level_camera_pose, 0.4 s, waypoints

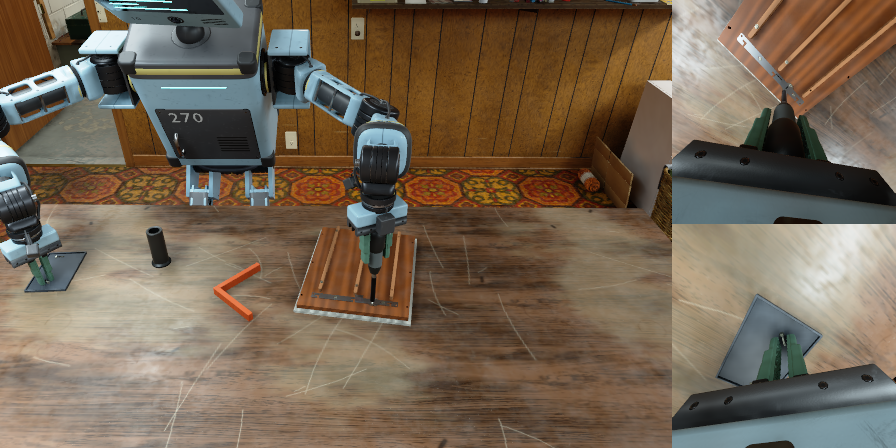R -705 812 965, 0 100 0, -66 0 -75, 10. L 79 663 861, 0 100 -1, 91 0 41, 36. Base. Camera 1587, 0 56 83, 100 0 0
R324703491500600500434500425010 L520666465500600499591500541036 B500500500

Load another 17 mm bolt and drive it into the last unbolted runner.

R324703491501600500434501425011 L520666466500600499591500541000
